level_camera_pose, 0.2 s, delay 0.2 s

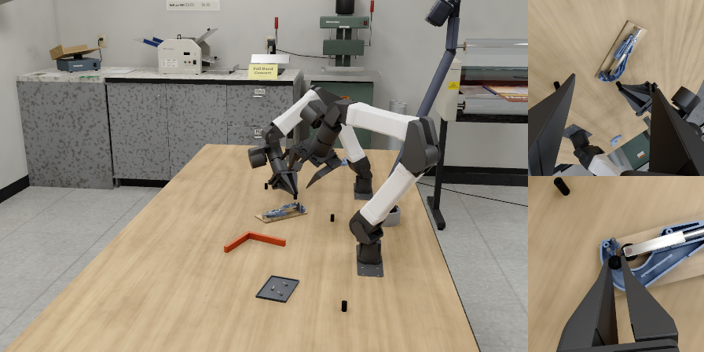R 104 622 1815, 30 73 -61, -90 -1 -44, 12. L 103 494 1578, -28 83 49, -68 -53 50, 75. Camera 693, 0 30 95, 100 0 0
R526655704530573439410499456012 L526623644472583549432447550075

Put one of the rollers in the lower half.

R526658703530573438409501458002
